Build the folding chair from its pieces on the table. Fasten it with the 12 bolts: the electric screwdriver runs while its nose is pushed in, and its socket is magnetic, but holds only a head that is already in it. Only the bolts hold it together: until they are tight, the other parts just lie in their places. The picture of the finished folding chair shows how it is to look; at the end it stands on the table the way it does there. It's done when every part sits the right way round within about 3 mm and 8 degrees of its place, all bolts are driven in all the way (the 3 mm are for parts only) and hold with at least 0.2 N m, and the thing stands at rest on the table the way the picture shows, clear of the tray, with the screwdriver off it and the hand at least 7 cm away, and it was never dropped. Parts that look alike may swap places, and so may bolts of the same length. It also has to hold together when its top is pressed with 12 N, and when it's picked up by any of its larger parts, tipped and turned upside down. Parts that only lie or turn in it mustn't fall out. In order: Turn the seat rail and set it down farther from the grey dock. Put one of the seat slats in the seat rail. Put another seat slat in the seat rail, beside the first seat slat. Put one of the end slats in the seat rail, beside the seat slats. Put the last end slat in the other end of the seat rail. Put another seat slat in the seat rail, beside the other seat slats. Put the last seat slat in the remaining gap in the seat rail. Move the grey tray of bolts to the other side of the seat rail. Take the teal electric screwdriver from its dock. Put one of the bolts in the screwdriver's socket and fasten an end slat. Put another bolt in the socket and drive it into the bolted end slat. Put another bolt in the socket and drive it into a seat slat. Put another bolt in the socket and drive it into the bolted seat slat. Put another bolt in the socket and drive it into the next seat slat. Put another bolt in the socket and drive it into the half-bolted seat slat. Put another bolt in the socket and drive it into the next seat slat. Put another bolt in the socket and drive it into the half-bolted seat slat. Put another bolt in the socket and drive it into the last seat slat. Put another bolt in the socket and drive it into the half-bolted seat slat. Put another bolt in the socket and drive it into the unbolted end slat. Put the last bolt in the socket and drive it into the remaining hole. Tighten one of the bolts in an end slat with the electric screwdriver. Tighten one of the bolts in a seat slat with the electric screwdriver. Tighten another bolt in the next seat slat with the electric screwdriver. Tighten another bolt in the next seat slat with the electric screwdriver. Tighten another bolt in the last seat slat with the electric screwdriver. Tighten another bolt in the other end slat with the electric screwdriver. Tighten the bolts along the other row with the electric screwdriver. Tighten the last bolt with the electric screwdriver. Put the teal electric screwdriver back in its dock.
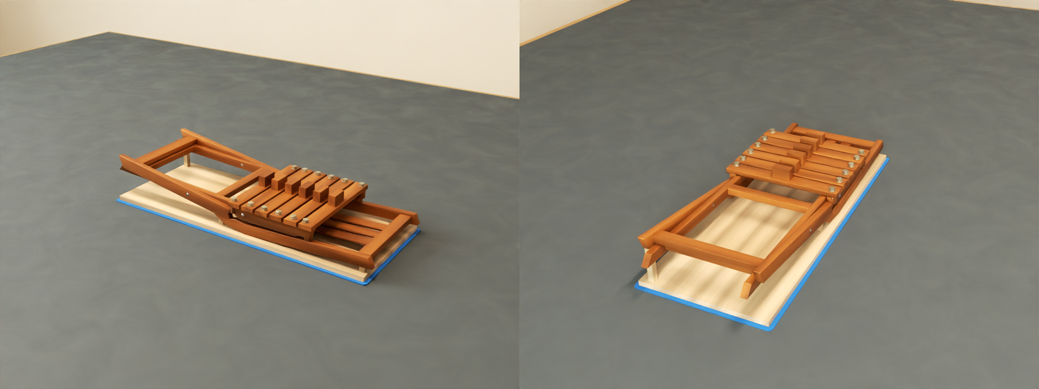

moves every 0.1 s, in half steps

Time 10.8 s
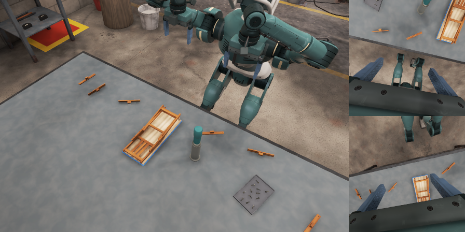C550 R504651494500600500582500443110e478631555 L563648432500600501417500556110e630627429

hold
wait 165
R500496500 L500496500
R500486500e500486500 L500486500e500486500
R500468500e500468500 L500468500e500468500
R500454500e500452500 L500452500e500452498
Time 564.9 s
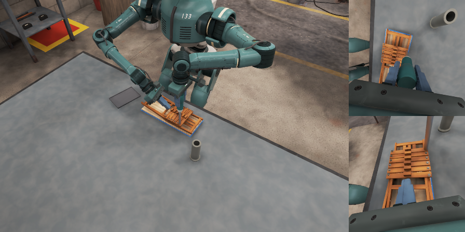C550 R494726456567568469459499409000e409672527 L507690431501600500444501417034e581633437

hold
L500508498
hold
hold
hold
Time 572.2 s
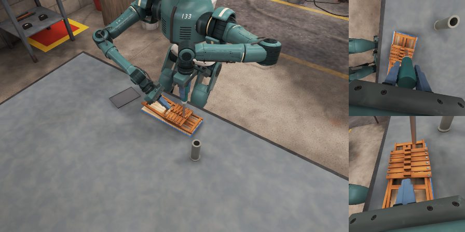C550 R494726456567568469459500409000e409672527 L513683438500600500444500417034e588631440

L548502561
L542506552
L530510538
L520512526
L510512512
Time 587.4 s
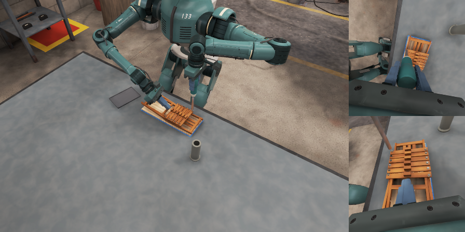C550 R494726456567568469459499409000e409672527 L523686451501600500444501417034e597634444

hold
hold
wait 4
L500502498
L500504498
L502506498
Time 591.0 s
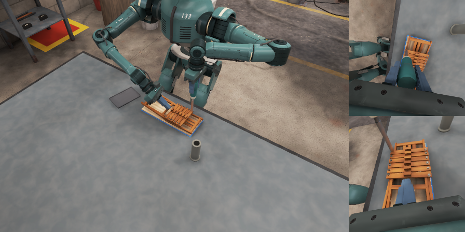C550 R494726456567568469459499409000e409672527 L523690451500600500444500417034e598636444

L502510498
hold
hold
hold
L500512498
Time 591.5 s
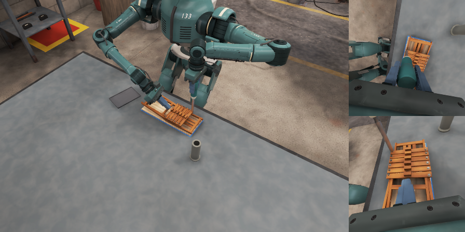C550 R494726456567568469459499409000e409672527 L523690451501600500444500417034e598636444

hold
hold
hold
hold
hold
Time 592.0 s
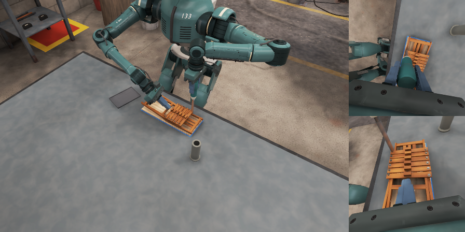C550 R494726456567568469459499409000e409672527 L523690451500600499444500417034e598636444

hold
hold
L500510498
L502506500
L504504501
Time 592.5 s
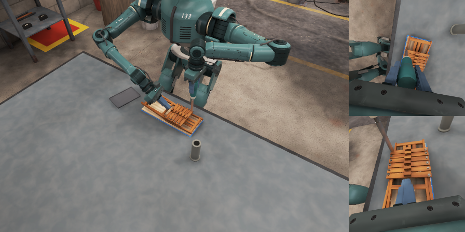C550 R494726456567568469459499409000e409672527 L523690451500600500444500417034e598636444

L502502498
hold
L502504500
hold
hold
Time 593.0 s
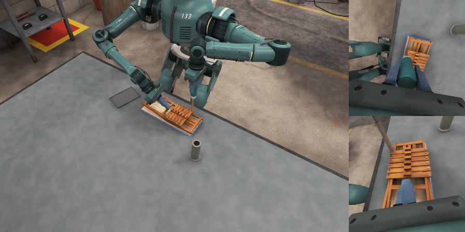C550 R494726456567568469459499409000e409672527 L523689451500600500444500417034e598636444

hold
hold
hold
hold
hold
hold
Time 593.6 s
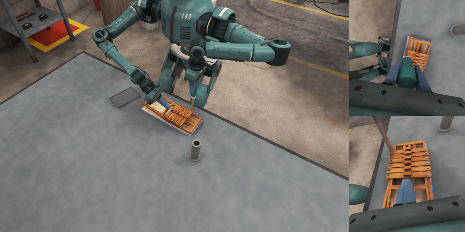C550 R494726456567568469459499409000e409672527 L523689451500600500444500417034e598636444

hold
hold
hold
hold
hold
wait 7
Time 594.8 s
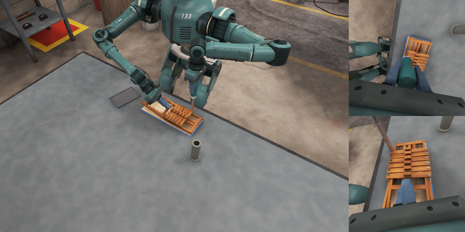C550 R494726456567568469459499409000e409672527 L523689451500600500444500417034e598636444

hold
L500504500
L498504500
hold
L498504500
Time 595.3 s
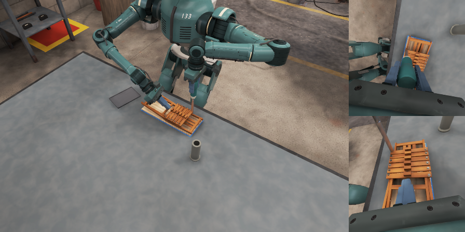C550 R494726456567568469459499409000e409672527 L523689451501600500444501417034e597635444

L500506500
L500508500
L500510500
L500510500
L500510500
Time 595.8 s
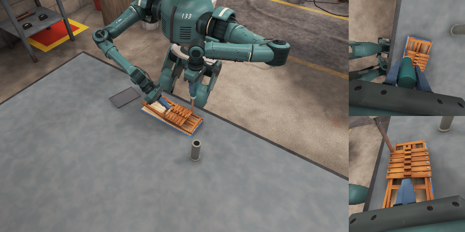C550 R494726456567568469459499409000e409672527 L523690451501600500444501417034e597636443

hold
L500508500
L500508500
hold
L500508500
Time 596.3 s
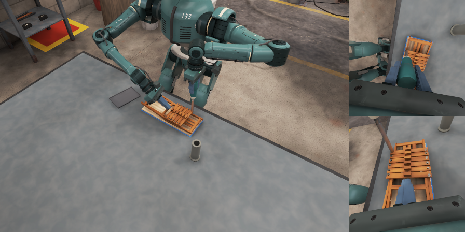C550 R494726456567568469459499409000e409672527 L523690451501600500444501417034e597636443

hold
hold
L500508500
hold
hold
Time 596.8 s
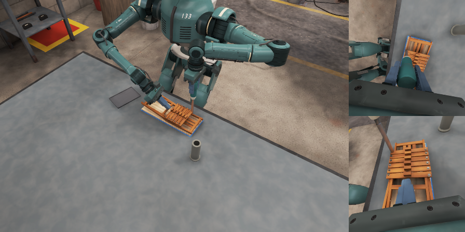C550 R494726456567568469459499409000e409672527 L523691451501600500444500417034e597636443

hold
hold
L500508500
hold
hold
L500510500
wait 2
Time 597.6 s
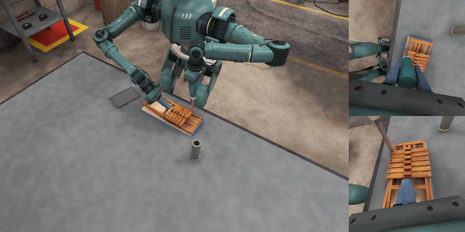C550 R494726456567568469459499409000e409672527 L523691451501600500444500417034e597636443

hold
hold
hold
hold
hold
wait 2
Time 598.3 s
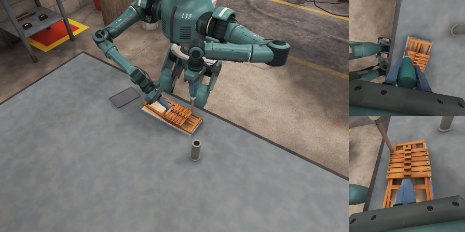C550 R494726456567568469459499409000e409672527 L523691451501600500444500417034e597636443

hold
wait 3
L500504498
L500500498
L500498500
L500498500
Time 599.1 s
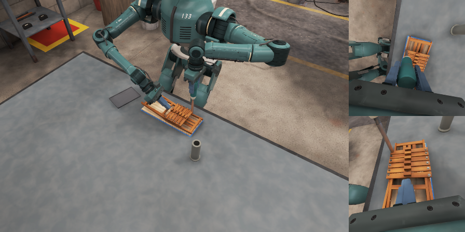C550 R494726456567568469459499409000e409672527 L523690451501600500444501417034e597636443

hold
hold
hold
hold
hold
hold
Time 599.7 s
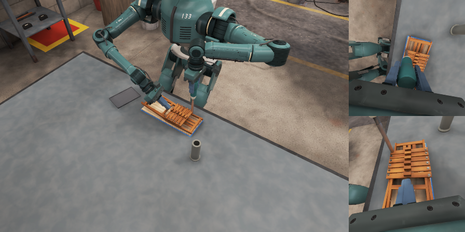C550 R494726456567568469459500409000e409672527 L523690451501600500444501417034e597636443

hold
hold
hold
hold
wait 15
L500498500
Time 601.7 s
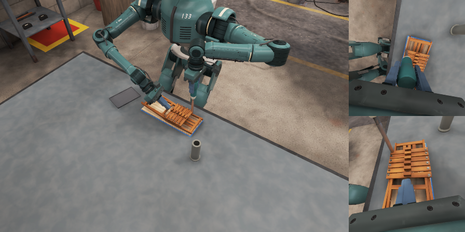C550 R494726456567568469459499409000e409672527 L523690451501600500444501417034e597636443

L500494500
L500488500
L500482500
L500486500
L498492500
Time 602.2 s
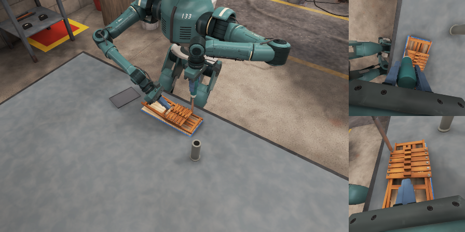C550 R494726456567568469459499409000e409672527 L523688451501600500444501417034e597635444

L496496499
L493498503
L491500507
L488502508
L486502510
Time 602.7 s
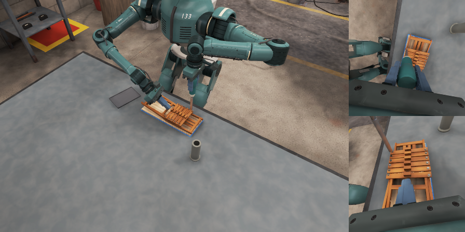C550 R494726456567568469459499409000e409672527 L521687452501600500444501417034e595634443

L486502510
L488500508e488490498
L493500503
L498502502
L498504500
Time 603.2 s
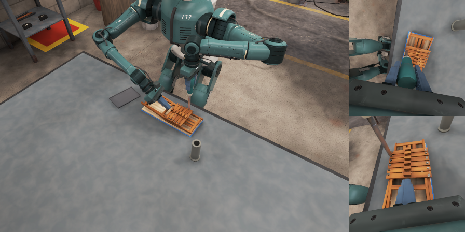C550 R494726456567568469459500409000e408673527 L519688454501600500444501417034e593633442

L500506500
L500504500
L500502500
hold
hold
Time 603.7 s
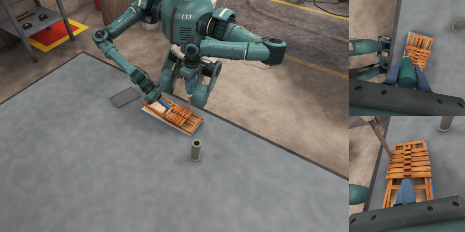C550 R494726456567568469459499409000e408673527 L519689454501600500444501417034e593633442

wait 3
L500502500
L500504500
L500506500
L500510498
L500510498
L500510500
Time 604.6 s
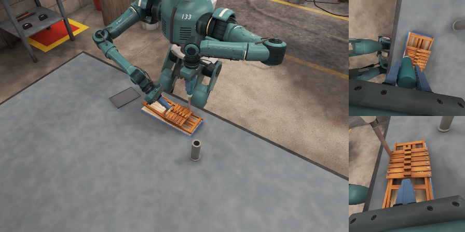C550 R494726456567568469459499409000e408673527 L519690454501600500444501417034e593634442

L500510500
L500510500
hold
hold
L500508500
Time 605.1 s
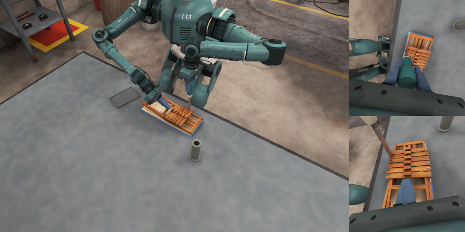C550 R494726456567568469459499409000e408673527 L519690454501600500444500417034e593634442

hold
hold
hold
hold
hold
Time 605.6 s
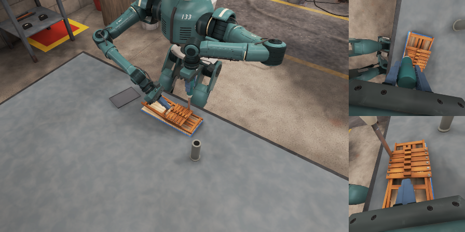C550 R494726456567568469459499409000e408673527 L519690454501600500444500417034e592634442

L500508500
hold
hold
L500508498
hold
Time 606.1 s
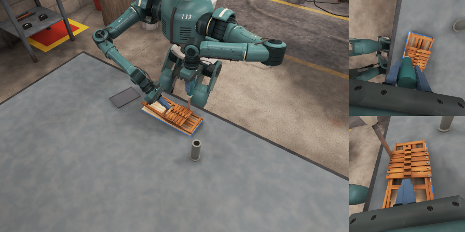C550 R494726456567568469459499409000e408673527 L519691454501600500444501417034e593634442

hold
hold
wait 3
L500504500
L500502500
L500500500
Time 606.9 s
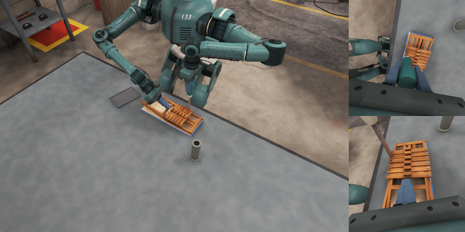C550 R494726456567568469459499409000e408673527 L519690454501600500444501417034e593634442

L500498500
hold
hold
hold
hold
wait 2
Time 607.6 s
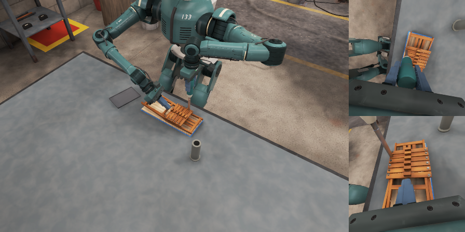C550 R494726456567568469459499409000e408673527 L519690454501600500444500417034e593634442

hold
hold
hold
hold
hold
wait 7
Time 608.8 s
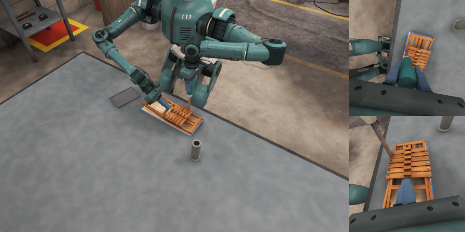C550 R494726456567568469459499409000e408673527 L519690454501600500444500417034e593634442

hold
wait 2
L500500500
L498496500
L498492500
L498484500
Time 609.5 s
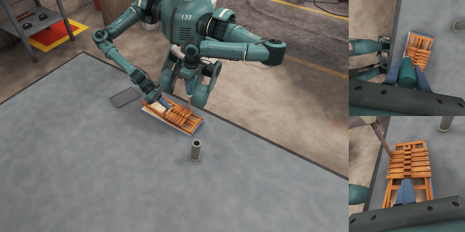C550 R494726456567568469459500409000e408673527 L519689454501600500444501417034e592634442

L500482500
L500488500
L498496502
L493498503
L489500506
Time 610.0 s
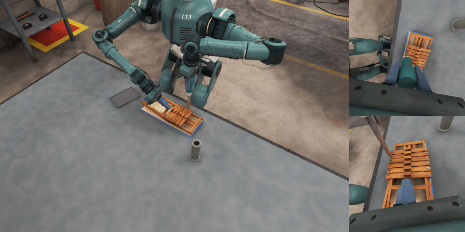C550 R494726456567568469459499409000e408673527 L518687454501600500444501417034e592633442

L486502510
L486502510
L489502506
L493502503
L498504502
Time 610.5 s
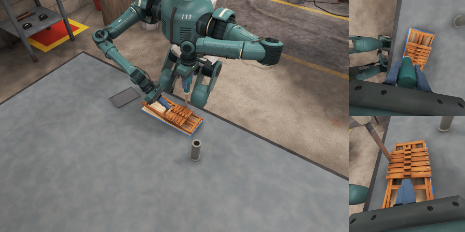C550 R494726456567568469459499409000e408673527 L515688456501600500444501417034e588632440

L500506500
L500506498
hold
hold
hold
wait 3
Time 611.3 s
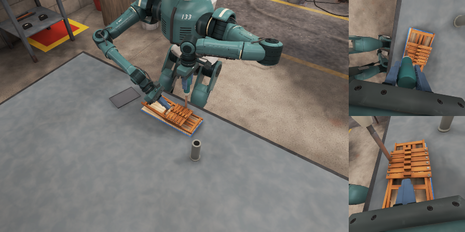C550 R494726456567568469459499409000e408673527 L515689456501600500444501417034e588632440

L500502500
L500504500
L500506500
L500508500
L500510500
hold
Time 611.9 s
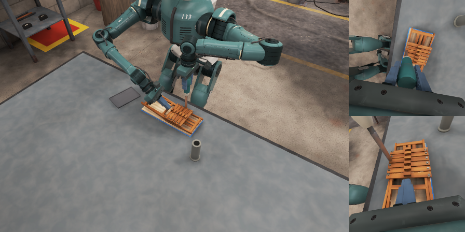C550 R494726456567568469459499409000e408673527 L515689456501600500444501417034e588633440

L500510500
L500510500
L500508500
L500508500
hold
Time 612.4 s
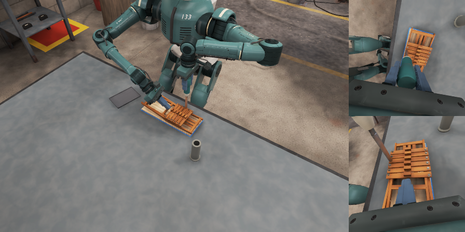C550 R494726456567568469459499409000e408673527 L515690456501600500444500417034e588633440

L500508500
hold
L500508500
hold
L500508500
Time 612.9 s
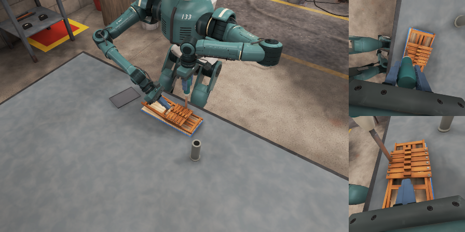C550 R494726456567568469459499409000e408673527 L515690456501600500444500417034e588633440

hold
L500508500
hold
hold
L500508500
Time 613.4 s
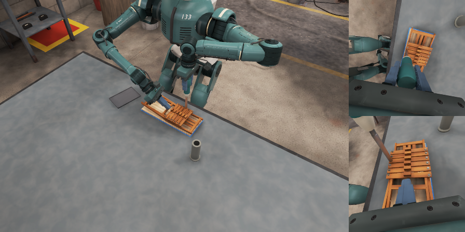C550 R494726456567568469459499409000e408673527 L515691456501600500445500416034e588633440

hold
hold
hold
hold
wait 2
L500504500
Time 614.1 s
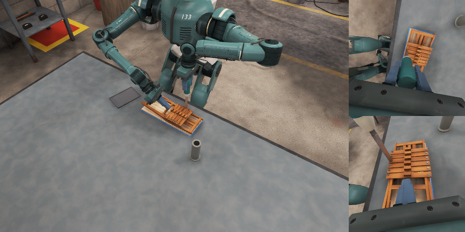C550 R494726456567568469459499409000e408673527 L515691456501600500444500417034e589633440

L500502500
L498500500
L498500500e498492500
L500500500
hold
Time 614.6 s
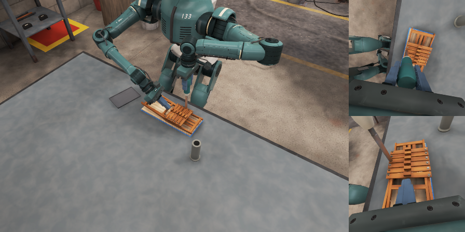C550 R494726456567568469459499409000e409672527 L515690456501600500444500417034e588632440

hold
hold
hold
hold
hold
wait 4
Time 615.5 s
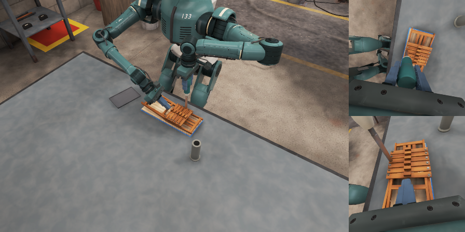C550 R494726456567568469459499409000e409672527 L515690456501600500444500417034e589632440

hold
hold
hold
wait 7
L498500500
L500498500
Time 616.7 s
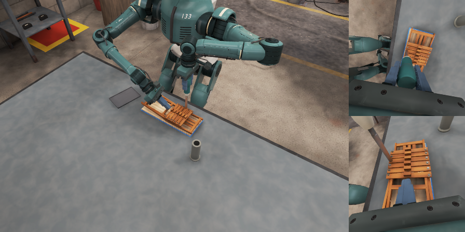C550 R494726456567568469459499409000e409672527 L515690456501600500444500417034e588632440

L500492500
L500486500
L498484500
L498488500
L498494502
